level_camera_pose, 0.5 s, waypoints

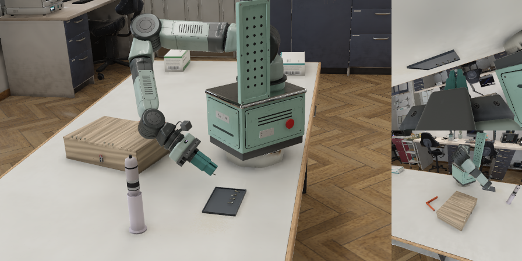R 9 702 1457, 77 57 -28, 40 -11 91, 6. Camera 772, -2 37 93, 100 5 0
R502675614577557472540489591006

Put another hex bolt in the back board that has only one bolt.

R479668628541586469571492570000
